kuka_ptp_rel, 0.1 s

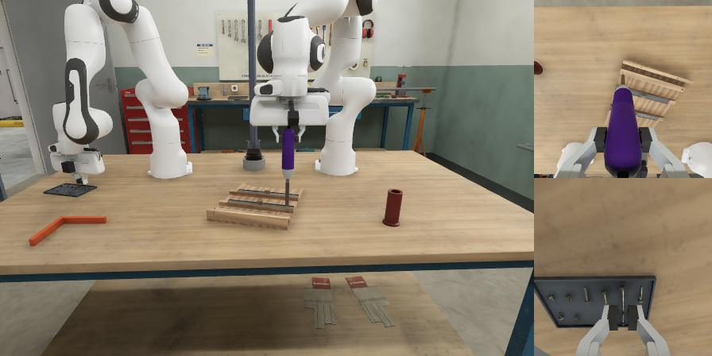R joints -39 14 -8 163 44 4 -73, 234 -637 796, 1 0 -100, 30 95 0, 10. L joints 13 6 16 124 -1 51 30, 538 94 1012, -1 0 -100, 0 -100 0, 34. Camera 1343 5 1186, -94 4 -33, 4 100 0

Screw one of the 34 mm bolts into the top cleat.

R: PTP_REL {A1 -0.27, A2 0.16, A3 0.34, A4 0.07, A5 0.28, A6 -0.45, A7 -0.25}
R: GRIP(9.9)
L: PTP_REL {A1 -0.03, A2 0.00, A3 -0.02, A4 0.18, A5 0.00, A6 -0.17, A7 -0.05}
L: GRIP(0.1)
